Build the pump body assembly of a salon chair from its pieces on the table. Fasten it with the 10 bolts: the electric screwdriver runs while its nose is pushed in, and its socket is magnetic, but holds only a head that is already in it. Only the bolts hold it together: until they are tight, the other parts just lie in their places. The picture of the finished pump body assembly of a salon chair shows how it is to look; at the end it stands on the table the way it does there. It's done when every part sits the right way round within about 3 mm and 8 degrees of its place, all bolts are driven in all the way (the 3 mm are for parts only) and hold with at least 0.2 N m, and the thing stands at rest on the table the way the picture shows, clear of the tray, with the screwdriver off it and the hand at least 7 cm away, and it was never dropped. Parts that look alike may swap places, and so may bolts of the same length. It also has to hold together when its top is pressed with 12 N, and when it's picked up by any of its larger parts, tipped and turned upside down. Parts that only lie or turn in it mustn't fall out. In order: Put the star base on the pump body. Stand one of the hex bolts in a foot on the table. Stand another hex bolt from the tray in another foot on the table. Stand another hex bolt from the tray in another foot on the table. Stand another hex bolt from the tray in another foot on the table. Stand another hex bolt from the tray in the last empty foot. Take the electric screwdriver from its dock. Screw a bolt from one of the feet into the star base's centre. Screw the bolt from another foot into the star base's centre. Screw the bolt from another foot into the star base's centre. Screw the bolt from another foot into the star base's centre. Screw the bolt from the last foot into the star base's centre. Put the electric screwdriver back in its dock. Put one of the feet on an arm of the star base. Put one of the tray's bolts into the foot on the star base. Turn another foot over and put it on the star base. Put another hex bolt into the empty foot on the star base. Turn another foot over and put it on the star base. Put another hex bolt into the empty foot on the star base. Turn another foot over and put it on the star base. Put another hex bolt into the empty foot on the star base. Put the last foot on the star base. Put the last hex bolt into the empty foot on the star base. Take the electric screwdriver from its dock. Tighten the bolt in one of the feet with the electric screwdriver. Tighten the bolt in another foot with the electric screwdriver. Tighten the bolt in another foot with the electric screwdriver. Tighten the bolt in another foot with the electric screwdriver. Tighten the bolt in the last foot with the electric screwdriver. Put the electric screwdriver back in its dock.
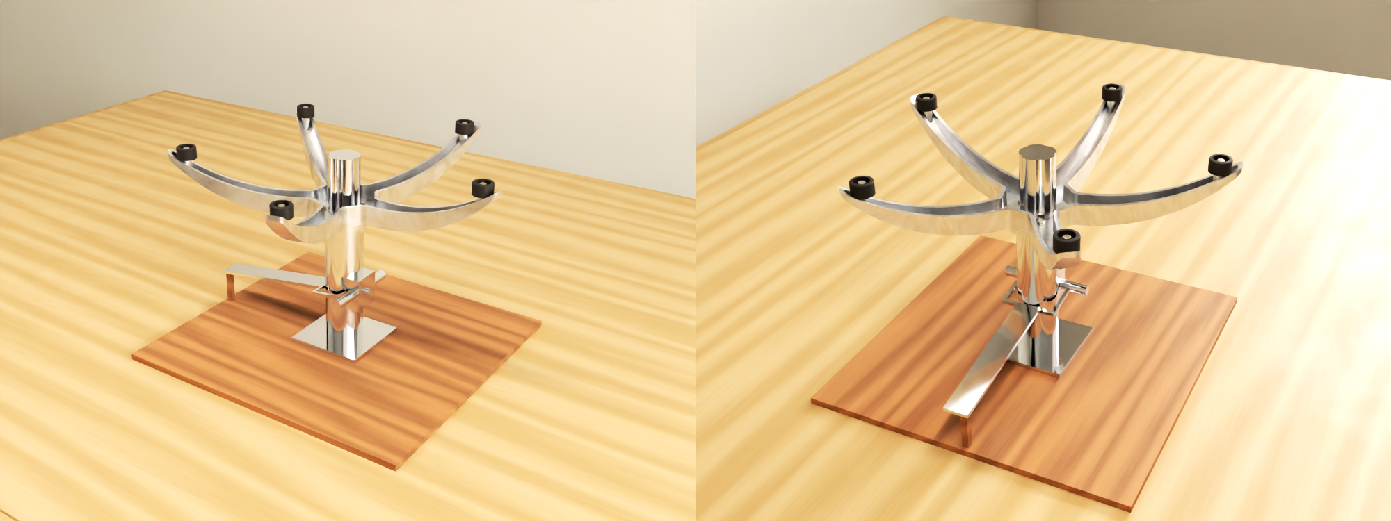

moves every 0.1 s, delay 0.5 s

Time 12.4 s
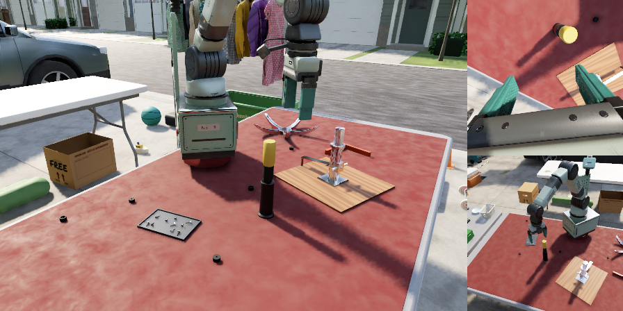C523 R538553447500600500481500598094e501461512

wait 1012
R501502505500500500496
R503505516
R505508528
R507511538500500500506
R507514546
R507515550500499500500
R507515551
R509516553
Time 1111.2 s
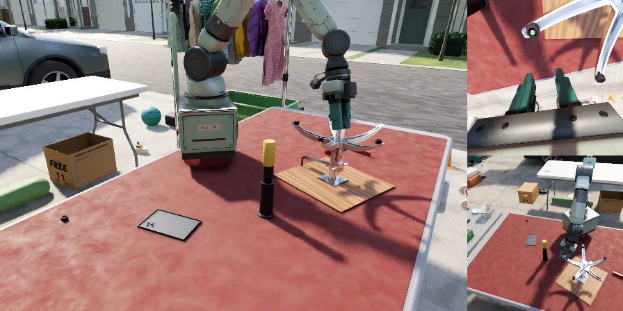C523 R574572477510594468573515567034e520463529

R448495488504492506500
R447498488504492505500
R446500488505492505500
R448503489505492504500e478498492
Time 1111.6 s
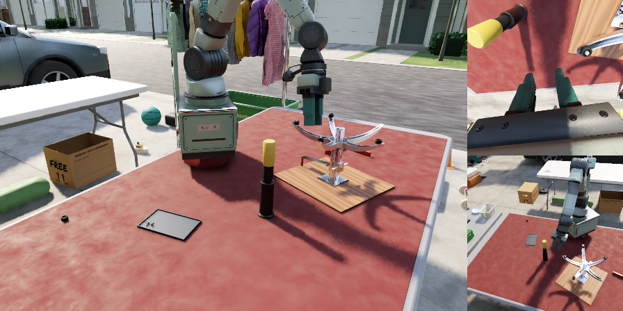C523 R552568471503596472563520575034e507457527

R447506489505492504500
R449510489505492503500
R451513489505492503500
R453516488504492502500
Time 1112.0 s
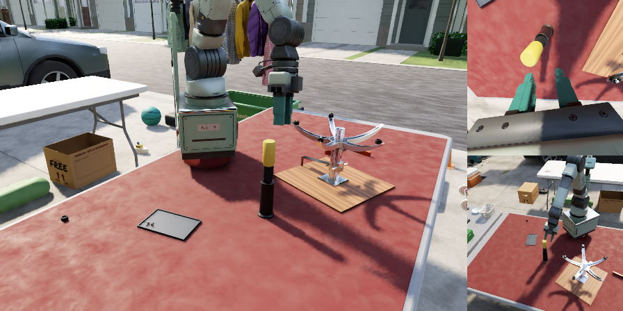C523 R530567466499597478552520583034e496454526

R453521488504492502500
R455524488504493501500
R457525488504493501500
R457527488503493500500
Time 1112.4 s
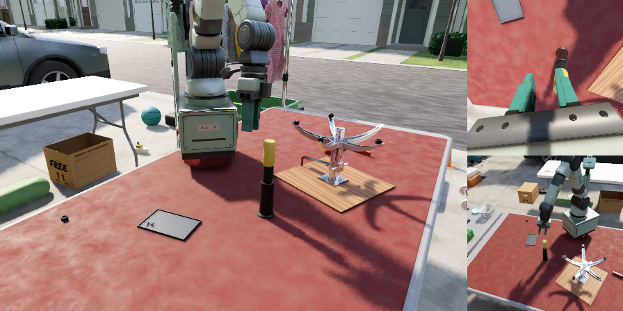C523 R509570461496599485541516590034e487454522

R458529491503493500500
R459531492503494500500
R461533491503494499500
R463536491502494499500e468526472
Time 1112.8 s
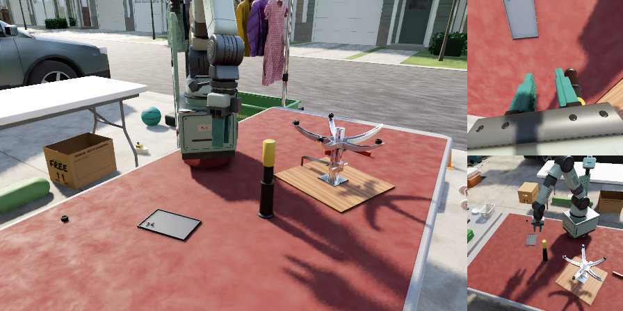C523 R489579456495599490531511595034e481457514

R465539491502494499500
R467539492502494499500
R469539492502495499500
R471540493501496499500
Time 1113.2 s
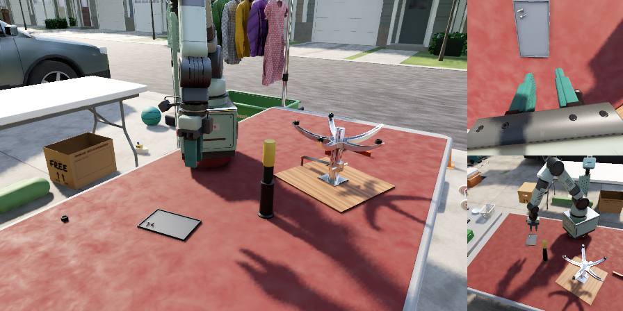C523 R472591451496600495521506597034e472464502

R477538493501496499500
R483533495
R490527498500498500500
R495520500
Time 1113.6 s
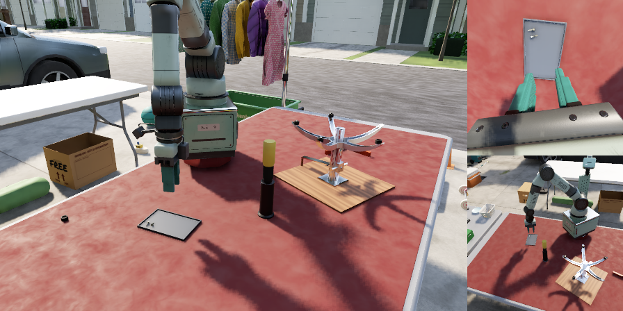C523 R458607448499600498513502599034e459476490

R498513500
R499506500
R500502500
hold
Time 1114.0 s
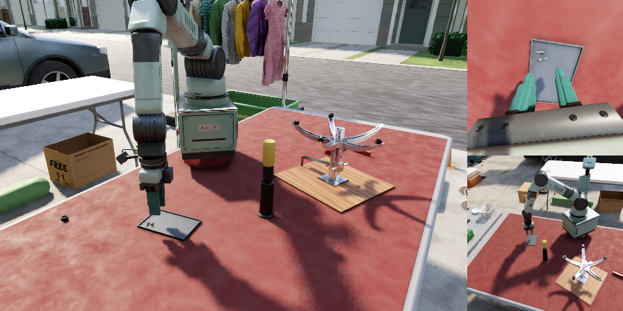C523 R449622445500600500508500600034e449489482

hold
hold
hold
hold
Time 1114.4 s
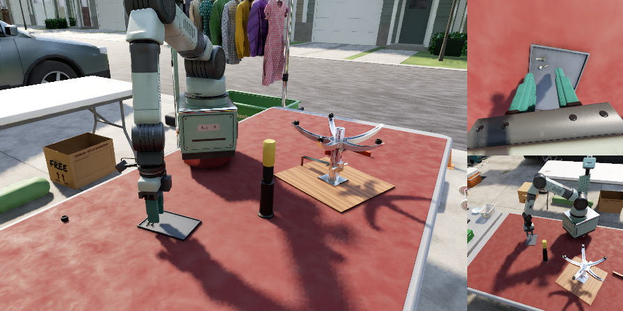C523 R448627445500600500507500600034e448494479

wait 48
R500500500500500500496
R500501500
R500503500500501500496
R500504500500501500496
R500504500500502500500
R501504499500502500496
R501505499
R501505500
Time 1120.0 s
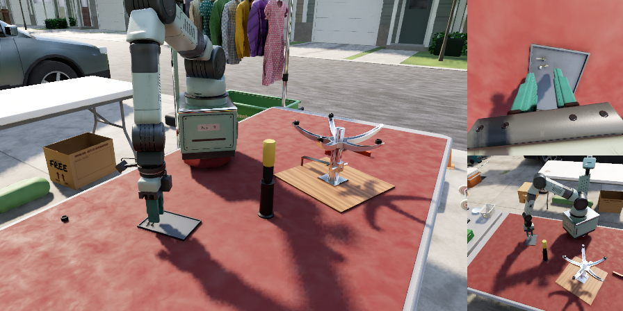C523 R448627445500600500508500600030e449494479

R500505500
R500505500
R500505500500501500500
R500505501500501500503
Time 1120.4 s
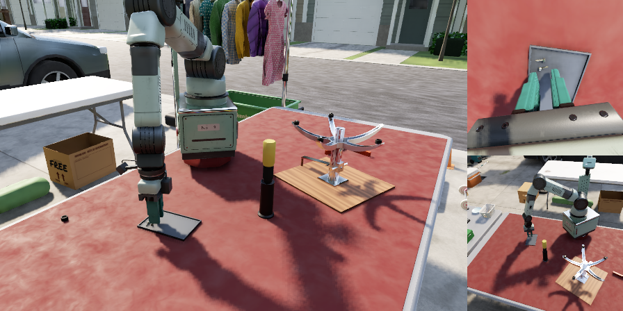C523 R448629445500600500510500599022e449495478

R500504500
R500504500
R500503500
R500503500500500500503
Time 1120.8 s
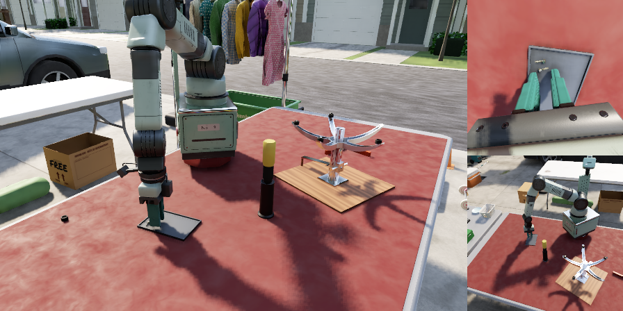C523 R449631445500600500510500599022e449497477

R500502500500500500503
R500500500500500500503
R500500501500500500496
hold
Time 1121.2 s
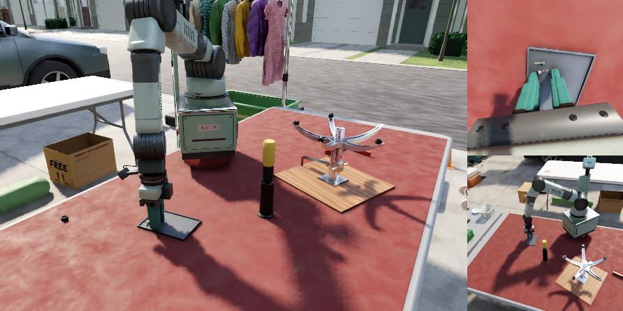C523 R449633445500600500511500599022e449499476

hold
hold
hold
hold
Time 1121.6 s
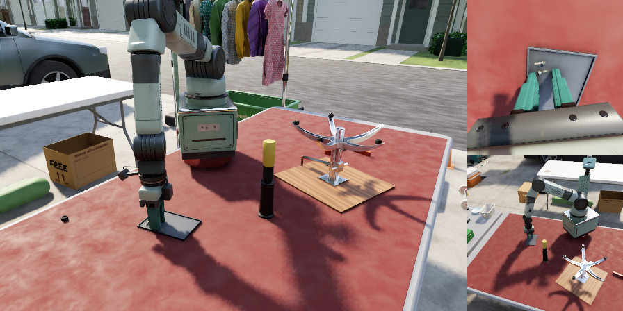C523 R449633445500600500511500599025e449499476

R500500500500500500495
hold
R500500499500500500495
R500500500
R500500500500500500495
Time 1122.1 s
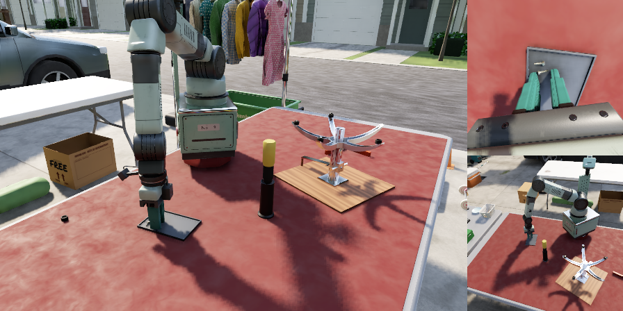C523 R449633445500600500511500599020e449499476

hold
hold
hold
hold
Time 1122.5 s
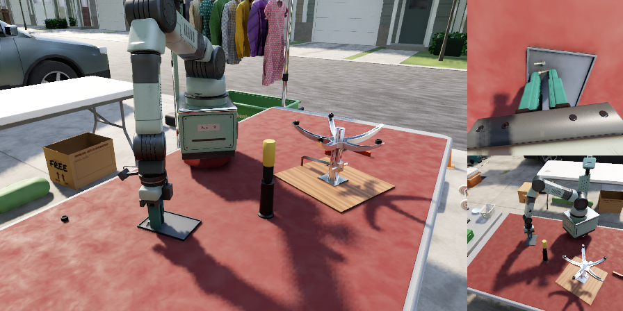C523 R449633445500600500511500599015e449499476

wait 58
R500497500
R501494500
R502492501500503500500
R504493502500506500500
R505495503500508500500
R506499503500509500500
R506502503500509500500
R505504502500507500500
R502504501500504500500
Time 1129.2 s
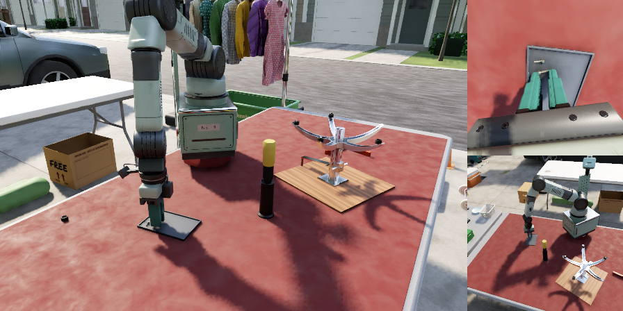C523 R449631445500600500513500599015e450497477

R500503500
R500502500
hold
hold
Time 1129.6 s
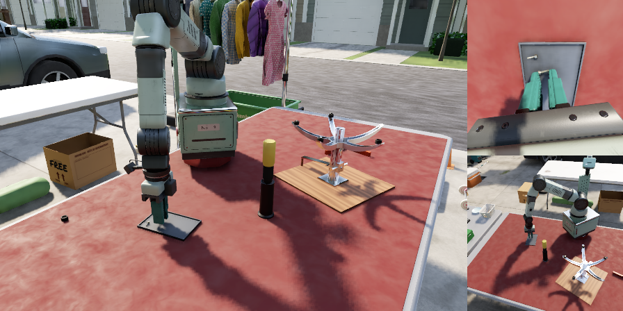C523 R451630446500600500525500597015e452496477

hold
hold
hold
hold
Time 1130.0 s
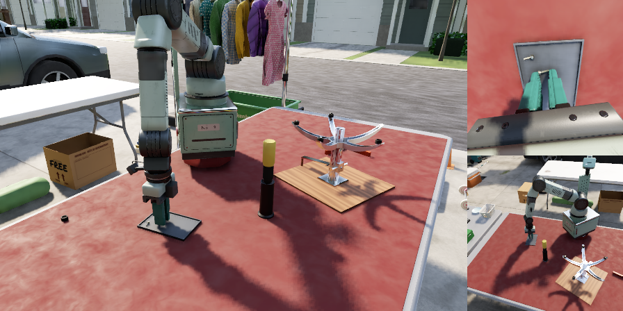C523 R452631447500600500528500596015e453497476

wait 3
R500502500
R500503500
R500504500
R500503500
R500503500
R500503500
R500500500
hold
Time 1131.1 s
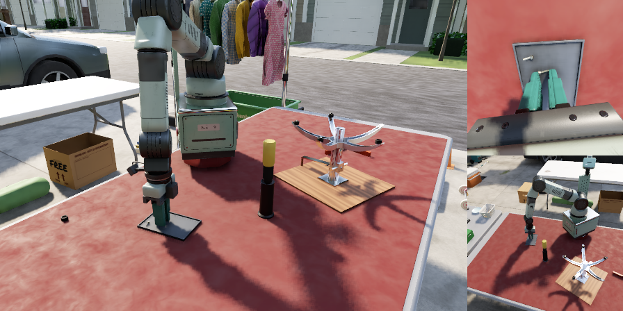C523 R452632447500600500528500596015e453497476

hold
hold
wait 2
R500500500500500500515
R500500500500500500504
